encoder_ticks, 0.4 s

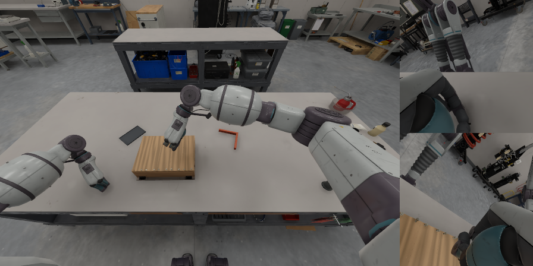R joints 87 25 -81 100 107 -69 -98, 543 139 189, 14 37 -92, -92 39 2, 0, tips 47 80 126, 30 52 79, 8 50 81. L joints 22 62 -19 92 94 -100 -123, 416 503 -3, -3 -3 -100, 68 73 -5, 0, tips 25 -50 132, 28 -67 134, 9 -55 82. Torso joints 507. Base. Head 0 50. Camera 174 0 713, 64 0 -77, 0 -100 0
3036,2335,1125,3190,3270,1258,934,0,47,80,126,30,52,79,8,50,81,2297,2758,1837,3100,3120,916,649,0,25,-50,132,28,-67,134,9,-55,82,507,0,0,2048,2048,2618

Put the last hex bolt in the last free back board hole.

3036,2335,1125,3191,3270,1257,934,0,47,80,127,30,52,80,8,50,81,2226,2790,1906,3126,3179,969,585,0,25,-50,132,28,-67,134,9,-55,82,507,0,0,2048,2047,2618
